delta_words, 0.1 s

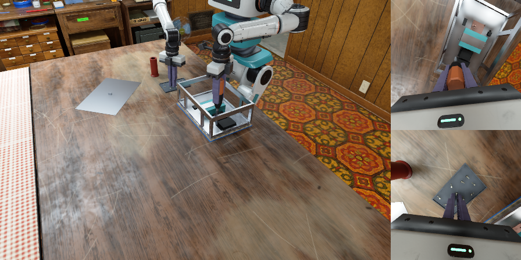R -121 746 1258, -3 100 -6, 88 0 -47, 9. L 93 603 909, 0 100 0, 52 0 86, 34. Base. Camera 1522, 0 65 76, 100 0 0

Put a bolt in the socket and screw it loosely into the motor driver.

R down 1 open 1 L down 5 tipaway 0 close 10 B500500500
